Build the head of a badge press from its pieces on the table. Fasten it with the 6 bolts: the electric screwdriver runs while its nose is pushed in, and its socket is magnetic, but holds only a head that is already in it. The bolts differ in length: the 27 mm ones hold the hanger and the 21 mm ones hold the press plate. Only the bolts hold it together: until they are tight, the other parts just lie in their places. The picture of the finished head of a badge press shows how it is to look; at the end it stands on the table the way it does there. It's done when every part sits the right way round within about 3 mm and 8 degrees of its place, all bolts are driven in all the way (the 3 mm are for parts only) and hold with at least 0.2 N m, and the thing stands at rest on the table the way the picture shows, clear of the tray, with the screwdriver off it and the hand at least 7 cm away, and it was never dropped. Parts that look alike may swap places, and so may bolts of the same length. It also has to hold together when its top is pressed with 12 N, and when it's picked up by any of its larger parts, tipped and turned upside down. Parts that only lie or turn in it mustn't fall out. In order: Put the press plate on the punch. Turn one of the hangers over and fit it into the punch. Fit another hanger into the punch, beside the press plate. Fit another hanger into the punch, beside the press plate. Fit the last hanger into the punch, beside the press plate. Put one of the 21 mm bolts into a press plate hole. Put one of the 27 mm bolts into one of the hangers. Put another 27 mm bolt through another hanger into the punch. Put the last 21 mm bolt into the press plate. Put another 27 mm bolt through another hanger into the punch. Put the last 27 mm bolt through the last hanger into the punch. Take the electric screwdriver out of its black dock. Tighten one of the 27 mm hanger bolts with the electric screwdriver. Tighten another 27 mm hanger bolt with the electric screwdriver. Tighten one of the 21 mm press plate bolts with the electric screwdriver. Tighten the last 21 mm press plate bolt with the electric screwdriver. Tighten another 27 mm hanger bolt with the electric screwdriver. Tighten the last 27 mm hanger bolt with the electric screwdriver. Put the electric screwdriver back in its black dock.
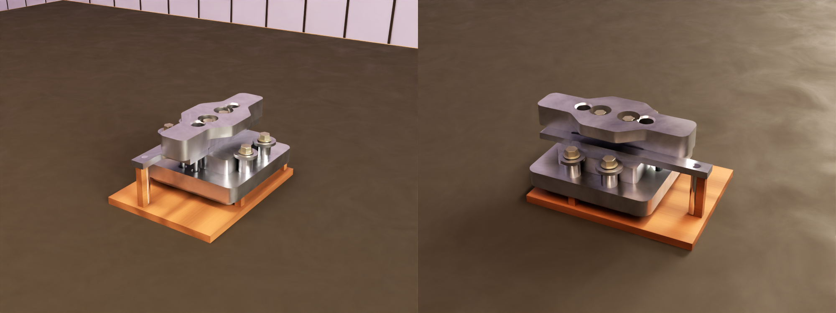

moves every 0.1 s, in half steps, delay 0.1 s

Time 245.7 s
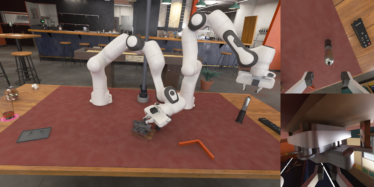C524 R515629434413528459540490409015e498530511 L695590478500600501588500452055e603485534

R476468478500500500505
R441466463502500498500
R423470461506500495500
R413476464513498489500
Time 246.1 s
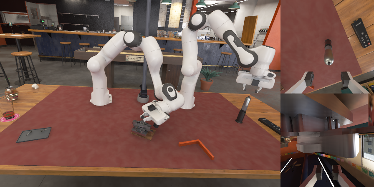C524 R506622428414530459541491409020e492521509 L695590478500600501588500452055e603485534

R407480464517498485500e439432485
R404482470520496482500
R404486474522496480500
R404488476524496480503
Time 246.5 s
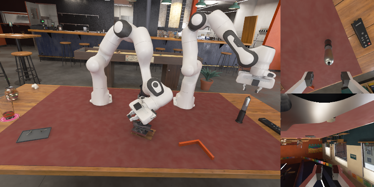C524 R488618422419543461542498409020e482510506 L695590478500600501588500452055e604485534

R406490478524496478500
R405490480524494476500
R404492478524494474494
R403496480526492474500
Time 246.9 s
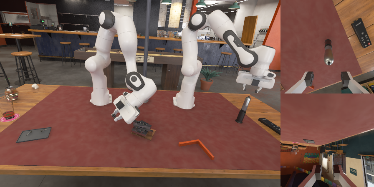C524 R465616416431565468548508413023e458496502 L695590478500600501588500452055e604485534

R401496481526492474500
R399498485524492474504
R399502489525490472500
R402506494525490472500
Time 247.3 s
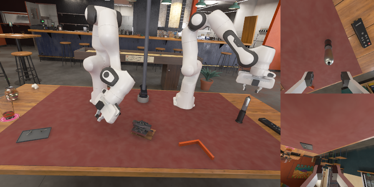C524 R444616413447582478556515419017e441490501 L695590478500600501588500452055e604485534

R402508494523490472500
R404510498521490472500
R405508502518490473500
R411510504518490477500
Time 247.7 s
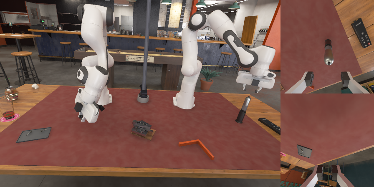C524 R426618412464592487565515425017e433489500 L695590478500600501588500452055e603485534

R415512503516490479500
R419512505514490479500
R421510507514492479500
R419514511514492479500
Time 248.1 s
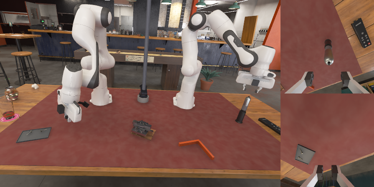C524 R406621414483599497573511433017e428490497 L694590478500600501588500452055e603485534

R414518515514490479500
R408522516512490479500e493516463
R408526518512490479500
R410530522512492481500
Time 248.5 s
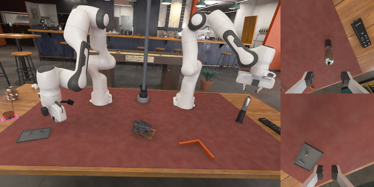C524 R389625417497600505579505439017e427492492 L695590478500600501588500452055e603485534

R412532524509494485500
R417536527507496491500
R426542526502498496500
R446546519
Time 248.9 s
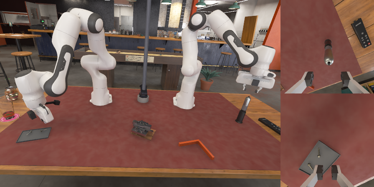C524 R369633423508599511582500443017e420499480 L695590478500600501588500452055e603485534

R473544510
R492530503
R498512500
hold
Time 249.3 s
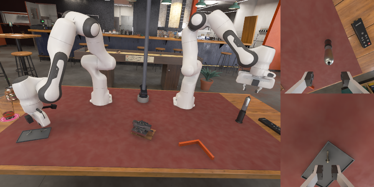C524 R366640424508599511582500443017e418503475 L694590478500600501588500452055e603485534

hold
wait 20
R500502498
R495514490
R492526481e499526470
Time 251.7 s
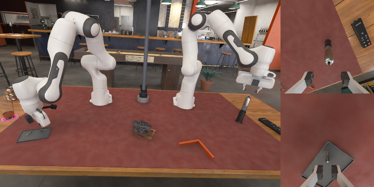C524 R366640423507599511582500443017e418504474 L695590478500600501588500452055e603485534

R489532485
R491530489
R494524495
R500516498
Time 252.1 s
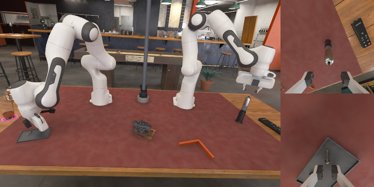C524 R364646421507599511582500443017e417508469 L694590478500600501588500452055e603485534

R498510500
R500510500
R502508500
R502506500
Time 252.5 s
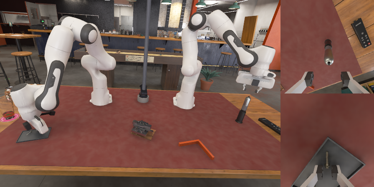C524 R364649420507599511582500443017e416510467 L695590478500600501588500452055e603485534

hold
hold
R500500500500500500490
hold
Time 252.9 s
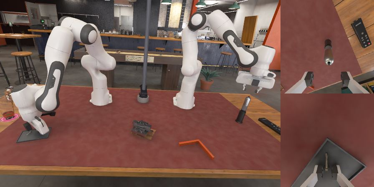C524 R364650420507599511582500443017e416511467 L695590478500600501588500452055e603485534

hold
hold
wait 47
R500496500
R500484500
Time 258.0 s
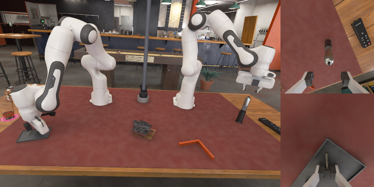C524 R364650420507599511582500443011e416511467 L695590478500600501588500452055e603485534

R504470498
R520456498
R542452500502504498500
R570456500506514499500e539466538
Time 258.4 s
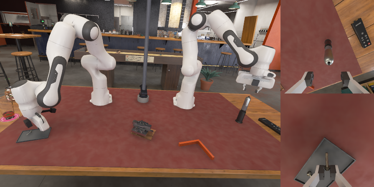C524 R367642420507599511582500442011e418507471 L695590478500600501588500452055e603485534

R592468502512526497500
R602476499520542498500
R602480499526556496500
R605482497532564499500
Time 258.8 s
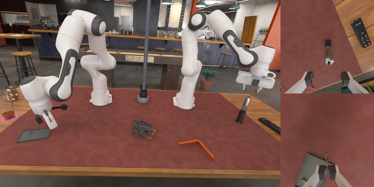C524 R389635420514597520560508420011e427500479 L694590478500600501588500452055e603485534

R601482497534566501500e538502501
R597484498536566503500
R592486500538564505500
R588486500539564509500
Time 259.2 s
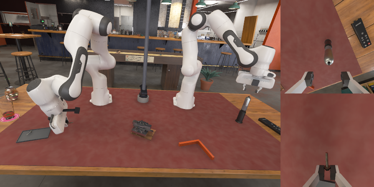C524 R407632420523591533521529407011e433500479 L694590478500600501588500452055e603485534

R587486497541562512500
R585486497543560514500
R587488495545558516500
R587490495547556518500e536526477
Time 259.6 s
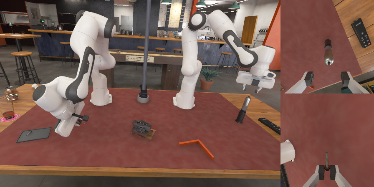C524 R426629420533582547475556421011e439502477 L695590478500600501588500452055e603485534

R587492495548554520500
R587492497548552522500
R584492499550550524500
R589492498552546527500
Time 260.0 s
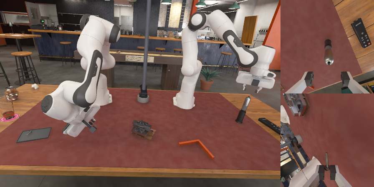C524 R444626420541569559439569461011e446507473 L694590478500600501588500452055e603485534

R591492496554544529500
R591492496556542531500e534540475
R587494495556540531500
R588496500557536533500
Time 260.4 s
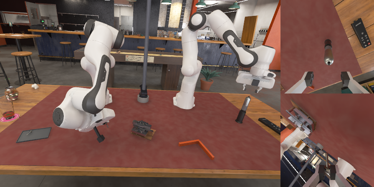C524 R463624419548554570419557511011e452514468 L695590478500600501588500452055e603485534

R592496502557532535500
R602496503557530535500
R608496499555526535500e532546483
R613498496553522533500
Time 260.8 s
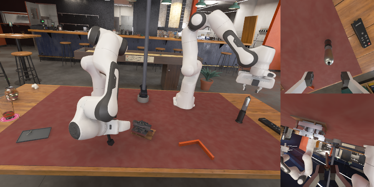C524 R487623419553535578415515551011e460525464 L695590478500600501588500452055e603485534

R611504494544516526500
R599516493525510514500
R581528495e525538494
R546536498
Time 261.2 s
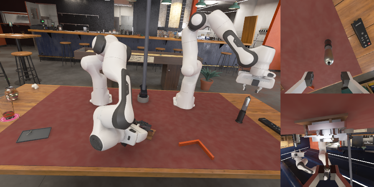C524 R506624418554525580418493557011e464532461 L694590478500600501588500452055e603485534

R516536499
R500522498
hold
R500502500
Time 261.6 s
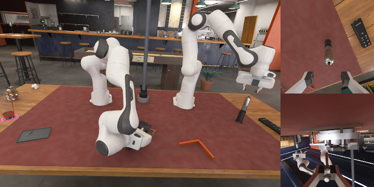C524 R510630418555525580419493558011e466537460 L695590478500600501588500452055e603485534

hold
hold
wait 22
R502500504
R507500515
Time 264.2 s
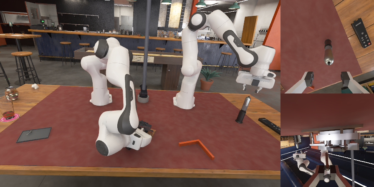C524 R510630418555525580419493558011e466537460 L695590478500600501588500452055e603485534

R512500523502500500500
R516502529
R514504527
R508504519
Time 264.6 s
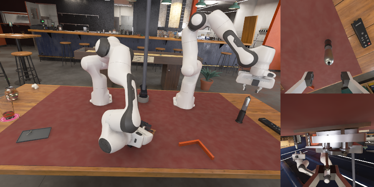C524 R512631424555524580419493558011e468534463 L695590478500600501588500452055e603485534

R503504508
R502504504
R500502502
R498502502
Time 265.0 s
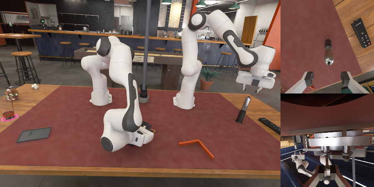C524 R513631425555525580419493558011e468534463 L695590478500600501588500452055e603485534

R496502500
R498502498
hold
R502500498
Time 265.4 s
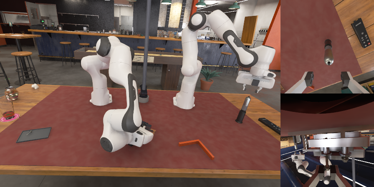C524 R512632425555525580419493558011e468534463 L695590478500600501588500452055e603485534

R504500500
hold
R500500502
hold
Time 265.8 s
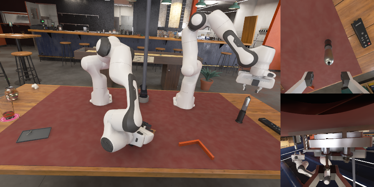C524 R513632425555524580419493558011e468534463 L695590478500600501588500452055e603485534

R498500500
hold
R500502498
hold
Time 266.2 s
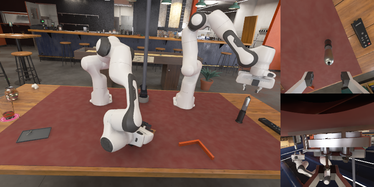C524 R513632425555525580419493558011e468534463 L695590478500600501588500452055e603485534

hold
hold
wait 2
R498502500
R498506502
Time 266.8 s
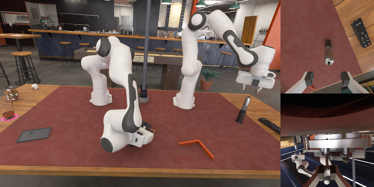C524 R513632425555525580419493558011e468535463 L695590478500600501588500452055e603485534

R498510502
R500510500
R500508500
R500504500
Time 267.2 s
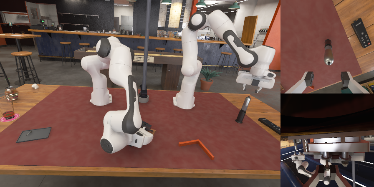C524 R512634425555524580419493558011e468536462 L695590478500600501588500452055e603485534

R498504502
R498504502
R498504502
R500504502
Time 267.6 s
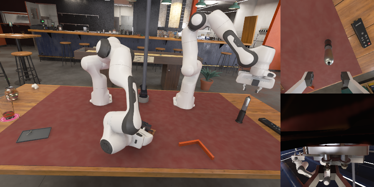C524 R512635425555524580419493558011e468536462 L695590478500600501588500452055e603485534

R500506502
R500506500
hold
hold
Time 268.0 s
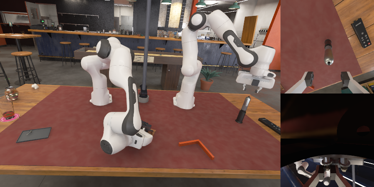C524 R512636425555524580419493558011e468537462 L695590478500600501588500452055e603485534

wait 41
R500502500500500500515
R500502500500500500504
R500500500
hold
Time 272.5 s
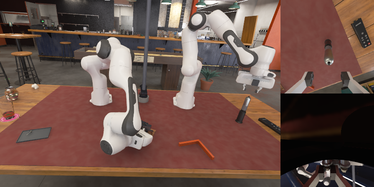C524 R512636425555525580419493558012e468537462 L695590478500600501588500452055e603485534

hold
R495496494
R489490485e498504498
R482484476
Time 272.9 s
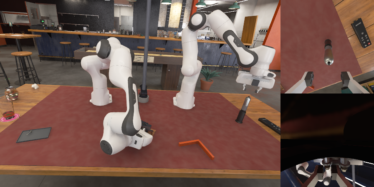C524 R512636425555524580419493558015e468537462 L695590478500600501588500452055e603485534

R474482474
R452482476
R429482482500500500505
R411486484492500501500
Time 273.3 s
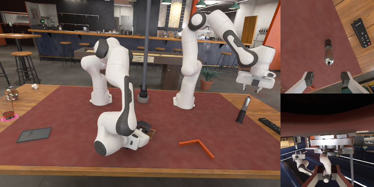C524 R505632420555525580419493558015e465537460 L694590478500600501588500452055e603485534

R401492483484498503500e482476502
R395494485477498506497
R391498488473496508500
R390498490469496509500
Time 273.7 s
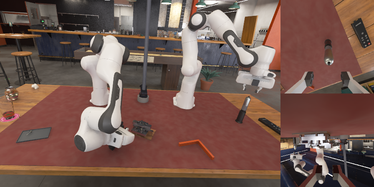C524 R482630416554536576419498558017e459529461 L695590478500600501588500452055e603485534

R392500493469494511500e492460521
R392496495467494511500
R394496495465492513500
R392496499463492513500e491454533
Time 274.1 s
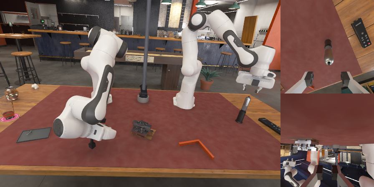C524 R458630415548557567417506555017e456520465 L694590478500600501588500452055e603485534

R393498505463490515500
R391498505461490515500
R391498503460490517500e489460535
R392500501462488517500
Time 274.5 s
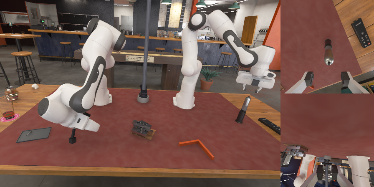C524 R435629415539577550413513547017e454511472 L695590478500600500588500452055e603485534

R394502499462488517500
R390502498462488519500
R388504500464488519500e486480517
R387506502464488519500
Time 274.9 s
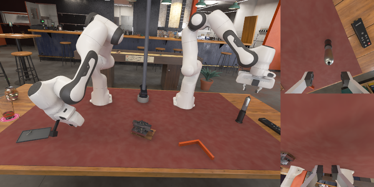C524 R415630415527591533408514538017e450506476 L695590478500600501588500452055e603485534

R387508502466490519500
R389504502468490519500e478496496
R393502503470490519500
R393504503470490519500
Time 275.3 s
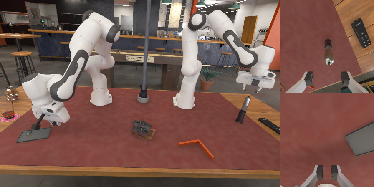C524 R391631415514598511404510527017e446505476 L695590478500600501588500452055e603485534

R395506503472492518500
R396508501477492516500e460512474
R393510503481494514500
R403520504489496509500
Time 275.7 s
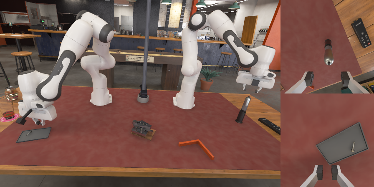C524 R368632416502600493402503518017e437505472 L695590478500600501588500452055e603485534

R417528503
R450536500
R476534498
R496522496
